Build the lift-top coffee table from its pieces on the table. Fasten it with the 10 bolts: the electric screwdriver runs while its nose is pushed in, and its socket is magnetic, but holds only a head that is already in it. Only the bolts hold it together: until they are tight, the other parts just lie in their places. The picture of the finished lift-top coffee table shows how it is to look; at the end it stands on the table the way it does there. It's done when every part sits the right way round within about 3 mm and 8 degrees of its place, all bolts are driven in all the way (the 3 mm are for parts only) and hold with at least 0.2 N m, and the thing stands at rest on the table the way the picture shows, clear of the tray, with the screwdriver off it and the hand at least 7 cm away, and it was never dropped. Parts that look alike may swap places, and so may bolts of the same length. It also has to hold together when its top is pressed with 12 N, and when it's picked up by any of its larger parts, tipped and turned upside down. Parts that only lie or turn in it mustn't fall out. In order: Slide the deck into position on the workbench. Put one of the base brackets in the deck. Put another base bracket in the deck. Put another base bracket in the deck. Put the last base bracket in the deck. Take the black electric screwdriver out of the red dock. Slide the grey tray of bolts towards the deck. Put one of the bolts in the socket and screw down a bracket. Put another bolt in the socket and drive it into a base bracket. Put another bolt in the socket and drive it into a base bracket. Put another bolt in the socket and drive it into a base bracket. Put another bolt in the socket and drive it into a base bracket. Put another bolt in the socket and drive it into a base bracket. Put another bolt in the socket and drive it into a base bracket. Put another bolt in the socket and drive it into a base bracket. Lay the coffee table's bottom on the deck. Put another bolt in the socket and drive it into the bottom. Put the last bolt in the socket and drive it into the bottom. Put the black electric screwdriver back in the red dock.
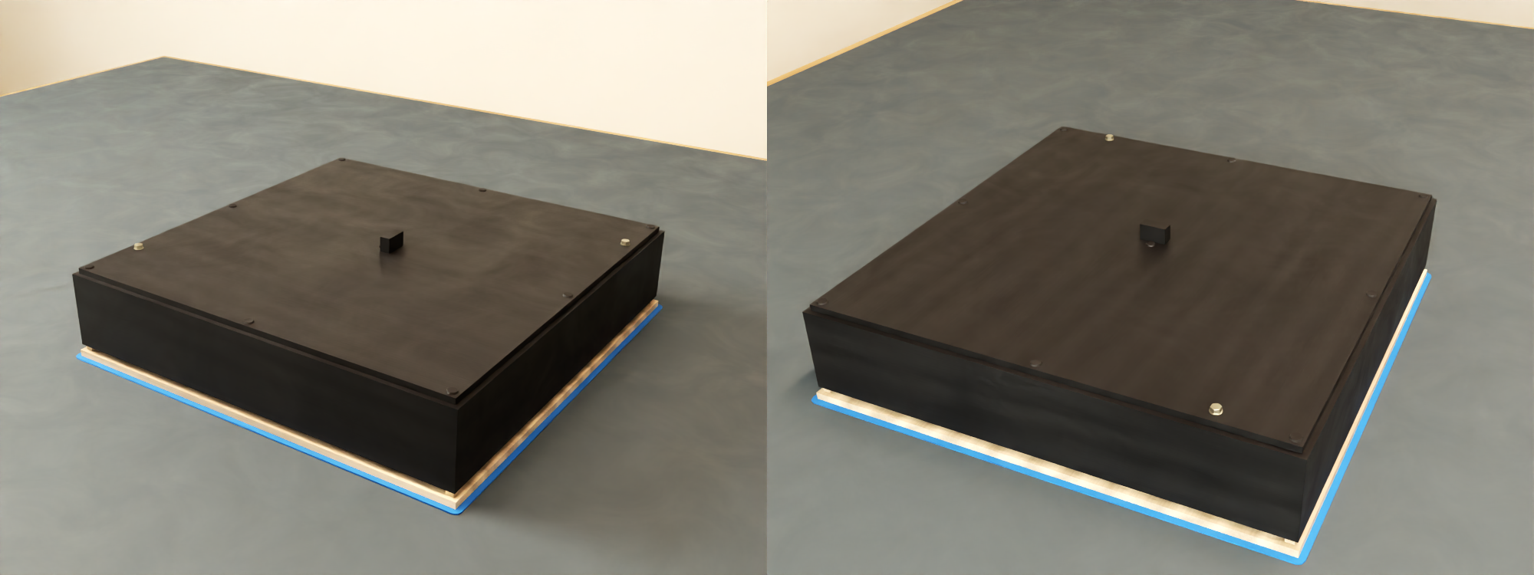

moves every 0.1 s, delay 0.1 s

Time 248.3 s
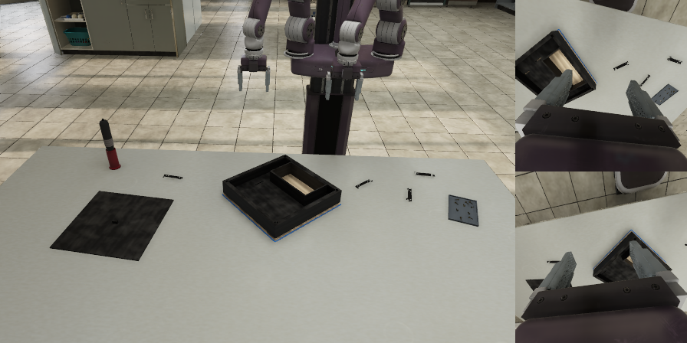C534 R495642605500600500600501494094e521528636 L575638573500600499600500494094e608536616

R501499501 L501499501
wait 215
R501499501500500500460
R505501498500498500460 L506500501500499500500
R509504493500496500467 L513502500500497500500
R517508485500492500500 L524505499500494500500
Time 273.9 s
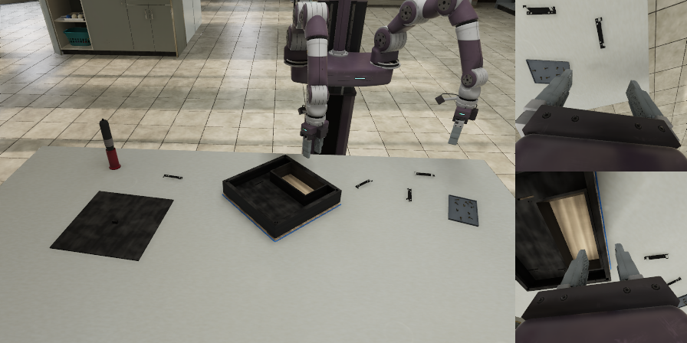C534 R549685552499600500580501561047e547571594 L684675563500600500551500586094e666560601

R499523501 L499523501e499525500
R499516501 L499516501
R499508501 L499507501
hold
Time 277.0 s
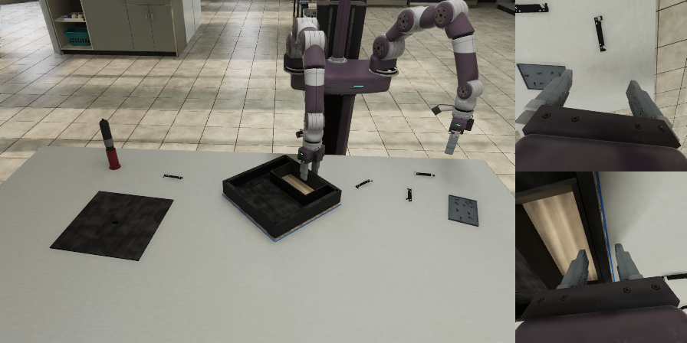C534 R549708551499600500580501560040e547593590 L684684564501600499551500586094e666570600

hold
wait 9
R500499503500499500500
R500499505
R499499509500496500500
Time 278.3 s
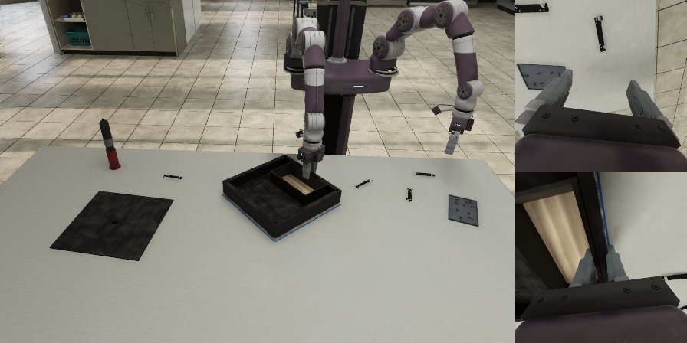C534 R548708551499600500580501560023e547593590 L684684563501600500551500586094e666570600

R499499514500494500500
R498499522500491500500
R497499530501488501500
R498499536502486501500
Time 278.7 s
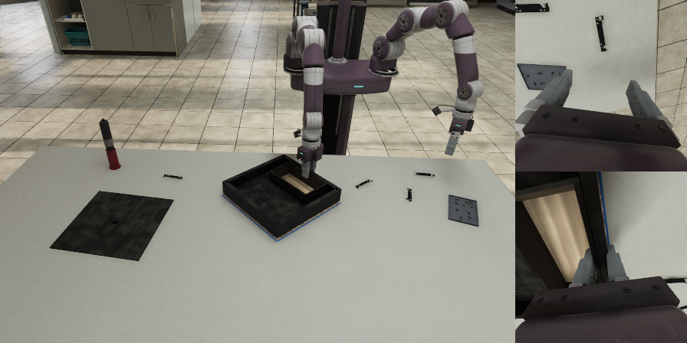C534 R547709553500600498576502566023e546591590 L684684563501600500552500586094e666570600

R500499538503486501500
R501499539503485501500
R501499540503484501500
R501495542503485501500
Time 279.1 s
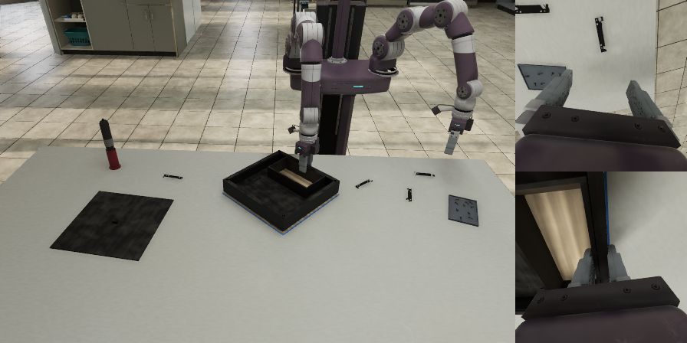C534 R546709564500600498564502577026e546587593 L684684563501600500552500586094e666570601

R501495543502485501500
R501496541502485501500
R500496537501486500500
R499497531501487500500
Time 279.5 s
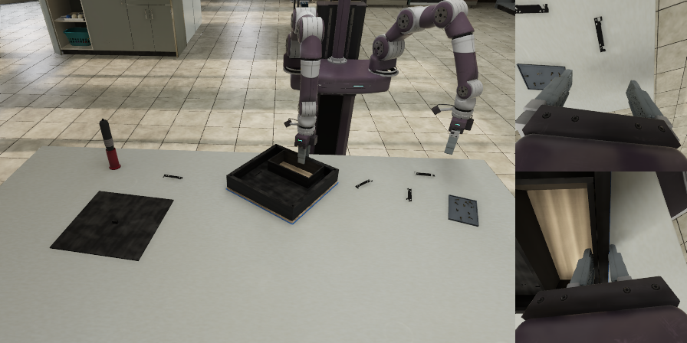C534 R546708580499600499550501587027e546583597 L684684564501600499551500586094e666570601

R498498529500488500500
R498498529499489500500e500498500
R498498530500490500500 Le500501499
R498497528500491500500e499500500
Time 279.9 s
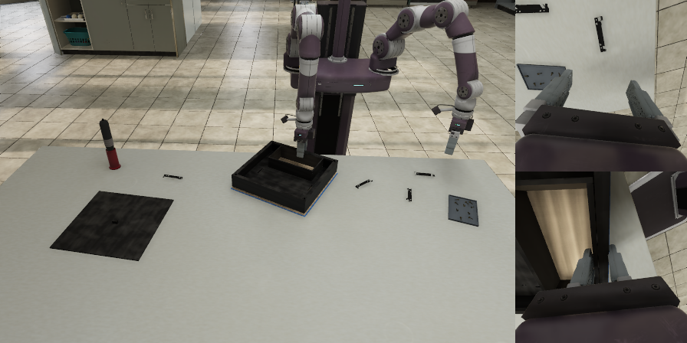C534 R545708591500600500538500593027e545581598 L684684563501600500551500586094e666570600

R498498526500491500500 Le499504501
R498497523500492500500
R499498518500494500500
R500497513500495500500
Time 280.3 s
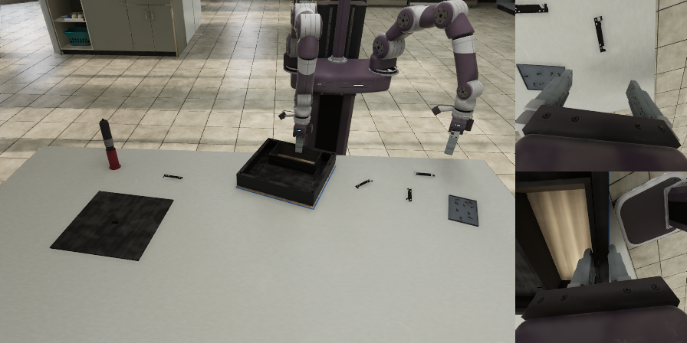C534 R544708601500600499530501596026e544581600 L684684564501600499551500586094e666570600

R500498509
R500498505500497500500
R500501503500498500520
hold
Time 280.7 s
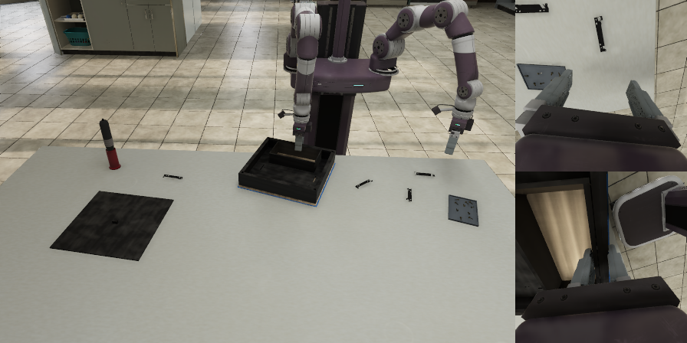C534 R544708603500600499527501596028e544581600 L684684564501600499551500586094e666570600

R500500501500498500500
hold
hold
hold
hold
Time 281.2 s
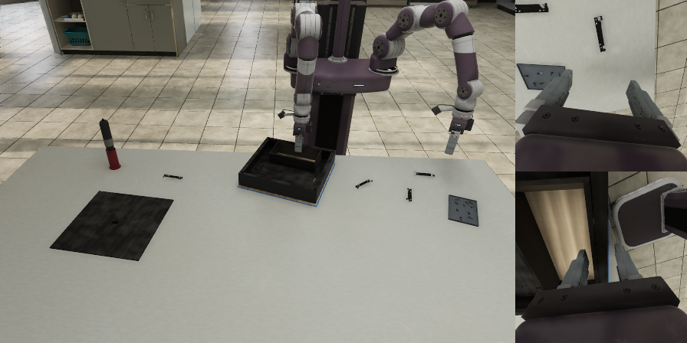C534 R544708603500600499525501597046e544582600 L684684564501600499551500586094e666570600

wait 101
R500499501 L499499501500500500460
R500496501 L496501498500504500460
R500492501 L490504494500509500460
R499484501 L482508487500516500500
R498477501 L474512481500524500460
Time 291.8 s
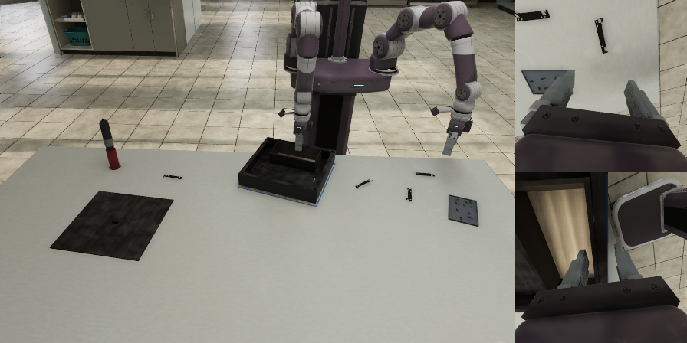C534 R544706604500600499525501597046e544580601 L682686562500600500559500581071e665571599

R495472498500501500500 L466517477499531500460
R490470496500502500500 L460519474499535500500
R481474491500505500500 L458520473499537500500
R471481487500507500500 L457520471499538500500
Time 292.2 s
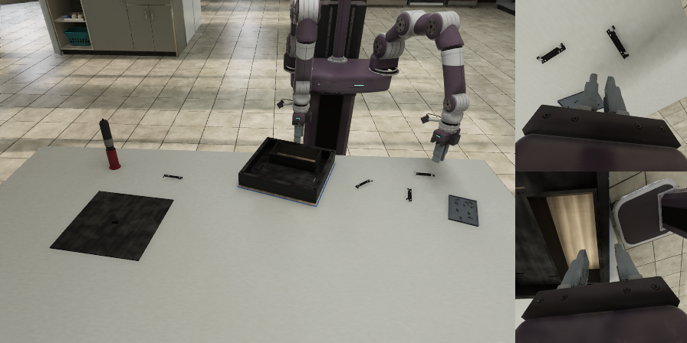C534 R541695602500600499527501596046e542569606 L668693551501600500588500547016e658578592

R463488483501507500500 L458520471499537500500
R458491480501507500500 L458521471500537501500
R455492478500506500500 L461519473500533501500
R454492478500505500500 L465517477499529501500
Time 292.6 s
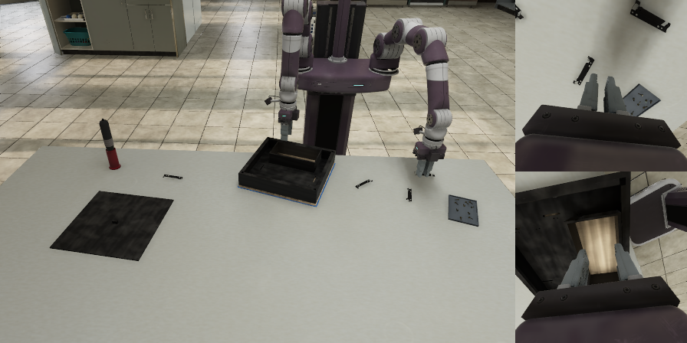C534 R524689594500600500538500593046e528564610 L649703538500600500600500491016e645592583

R454492479500504501500 L474512483498522501500
R454492480500503501500 L483508488499515500500
R453492479 L491504494499508500500
R451492478
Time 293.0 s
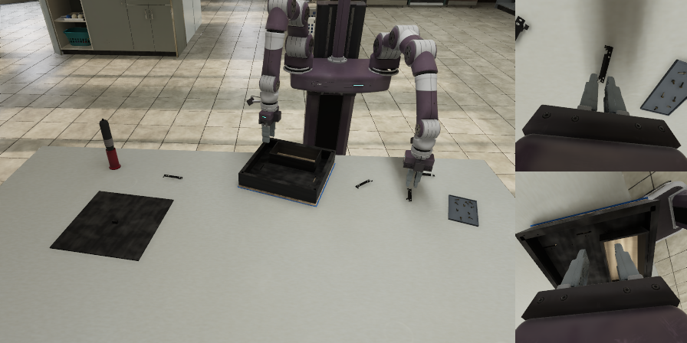C534 R508687586500600500541500591046e520565611 L641707533500600500595500469016e640598580

R455492479
R461493482499499501500
R471495487
R481497492500499501500
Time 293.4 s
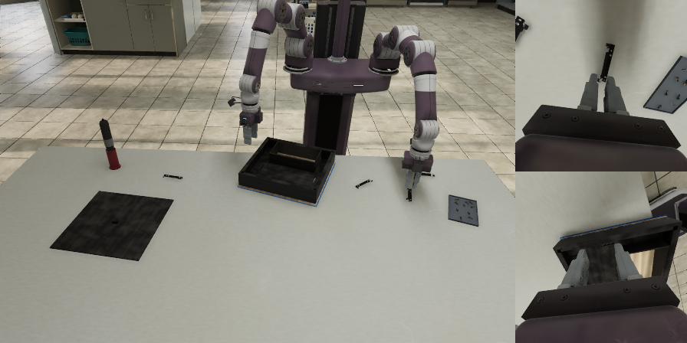C534 R490684578500600499541500591046e511568610 L641707532500600499595500468016e639599580

R491498496
hold
hold
hold
hold
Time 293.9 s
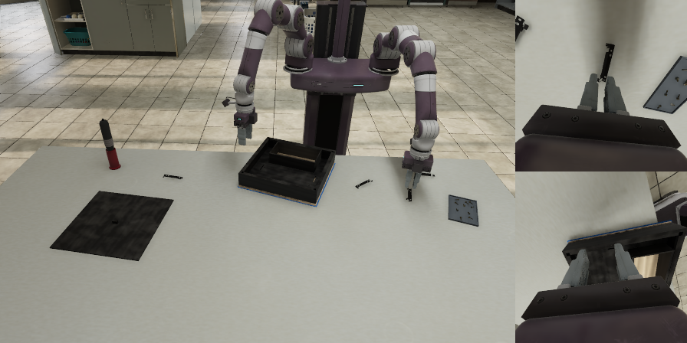C534 R487684576499600500540500592046e509570610 L641707532500600499595500468016e640599580

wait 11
L501502501
L501506501
L501510500500501500500
L501513500
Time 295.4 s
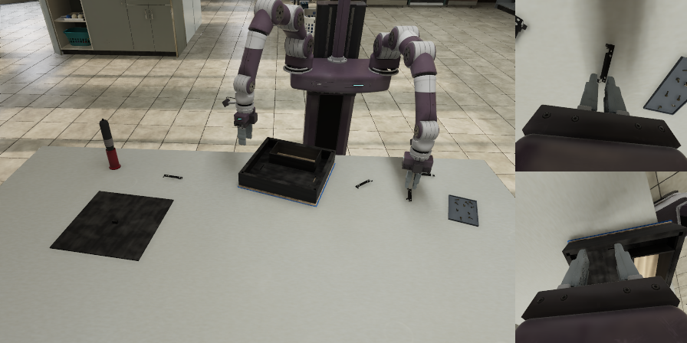C534 R487684576499600500540500592046e509570610 L641708532500600499595500468016e640600580

L501514500
L501514500
L501512500
L501511501
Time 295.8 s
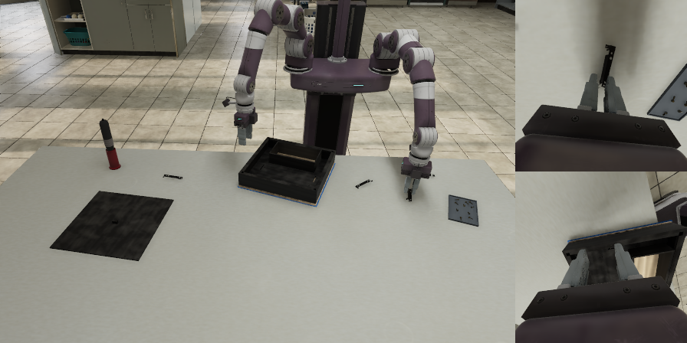C534 R487684576499600500540500592046e509570610 L641714532500600499594500467016e640605579

L501509501
L501508501
L501506501
L501504501
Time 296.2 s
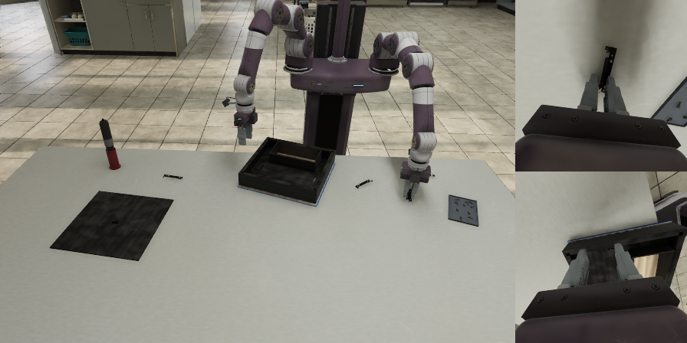C534 R487684576499600500540500592046e509570610 L641718532500600499594500467016e640609579

L501502500
hold
L501500501
hold
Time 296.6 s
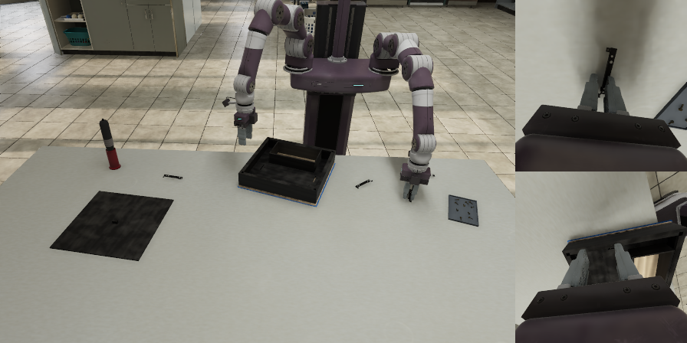C534 R487684576499600500540500592046e509570610 L641720532500600499594500467016e640611579

hold
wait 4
L501499501
L502499501500500500495
L503498500
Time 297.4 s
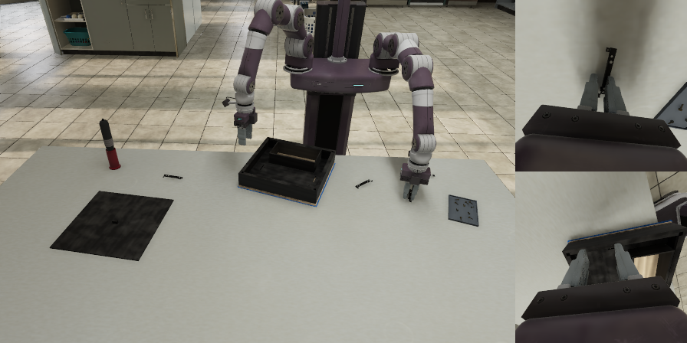C534 R487684576499600500540500592046e509570610 L641720532500600499594500467016e640611579

hold
L501497500
hold
hold
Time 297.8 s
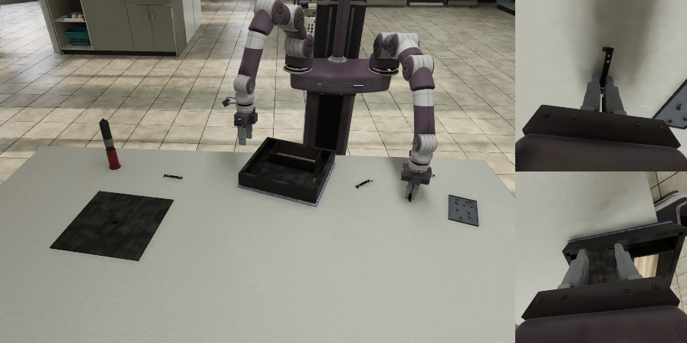C534 R487684576499600500540500592046e509570610 L642720531500600499594500467011e640611579

L500499501500500500497
hold
hold
L501499501500500500497
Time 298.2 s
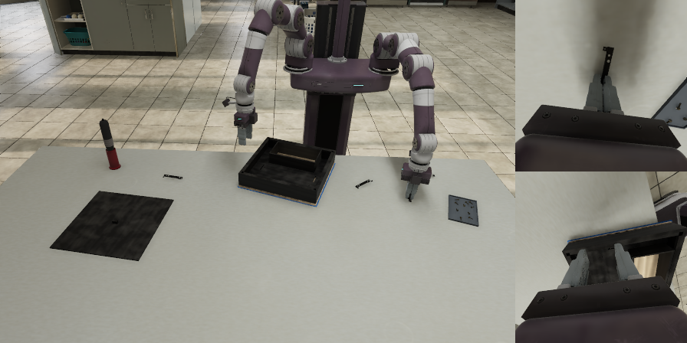C534 R487684576499600500540500592046e509570610 L642719531500600499594500467006e640610579

hold
hold
hold
hold
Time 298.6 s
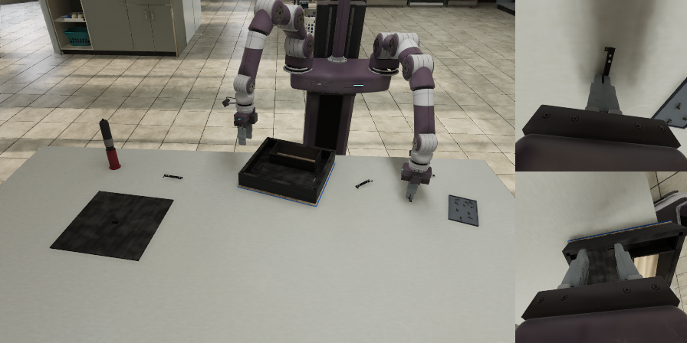C534 R487684576499600500540500592046e509570610 L642719531500600499594500467002e640610579

L500499501500500501505
hold
hold
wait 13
R500499501500500500470
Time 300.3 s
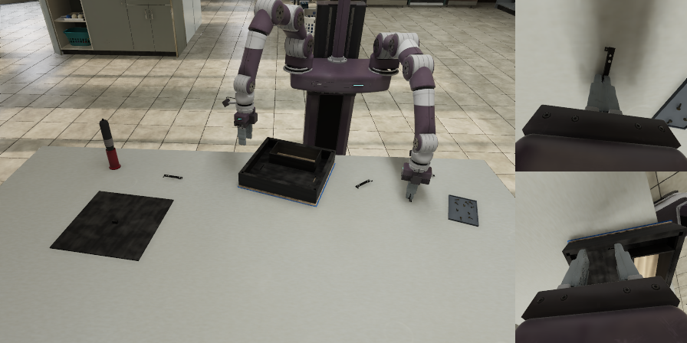C534 R487684576499600500540500592046e509570610 L642719531499600499594500467002e641611579

R496502500500499500500 L501496501
R489505499 L500491501
R477510498499497500500 L499483501
R466515497499495500500 L498477503
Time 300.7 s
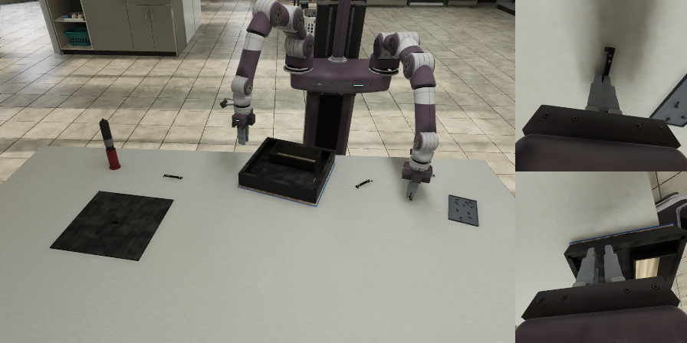C534 R484685575500600500539500592016e508571610 L642717531499600499594500467002e641609579

R459520496500494500500 L492475509500500499500
R457520496500494501500 L484477516
R456520496500493501500 L475481523501499499500
R459519496499493501500 L469486528
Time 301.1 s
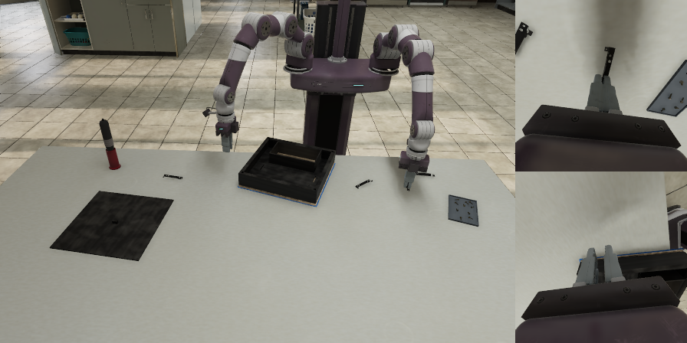C534 R467693574500600500531500595016e498582609 L637708536501600498594499467002e638598581

R467515496499494501500 L464489533502500499500
R478510498499496501500 L462490535503500498500
R489504499 L461490535504501498500
L462491533503502498500
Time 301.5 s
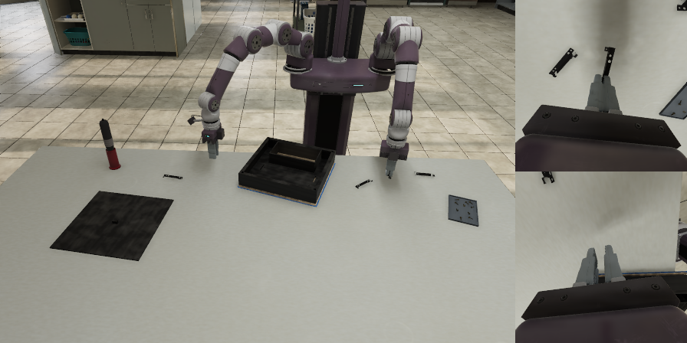C534 R454699572500600500524500597016e490594609 L622703549503600501595497468002e628588585

L461491533501502499500
L460491533499503500500
L461491532497503500500
L465492528496503501500
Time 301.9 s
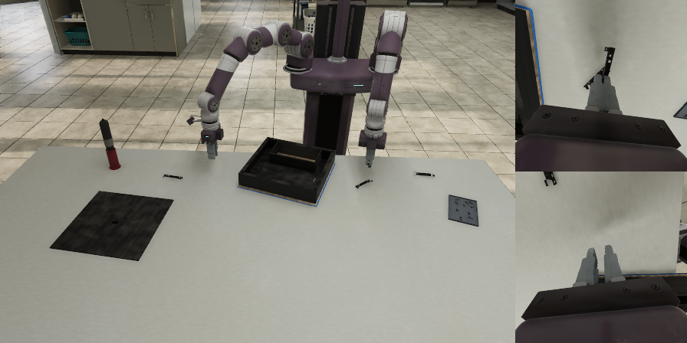C534 R454699572500600499524501597016e490595609 L606700562505600500593495464002e616582592

R501499501 L474493521497503501500
L483495515
L491498508500501501500
hold
